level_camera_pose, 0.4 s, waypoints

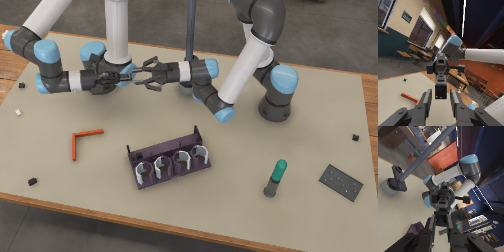R -240 928 894, 97 12 22, 21 -86 -47, 20. L -182 931 904, -99 0 -15, -13 -50 86, 35. Camera 2011, 0 81 59, 100 0 0
R440732474597512522521414453020 L454733476401500485487450586035

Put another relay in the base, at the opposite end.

R438732473597512522521414453010 L469734474402512484480430569035
